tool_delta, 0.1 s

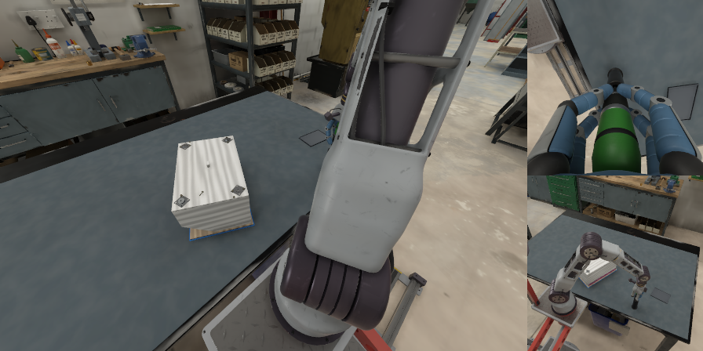R 280 407 578, 0 100 1, -44 -1 90, 4, tips 18 -10 145, 18 10 145, -18 12 145, -18 -11 145. Base. Camera 566, 0 72 70, 100 0 0

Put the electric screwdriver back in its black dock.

R500500503500500500496t497525485i505464475m505462474r505538473 B500500500
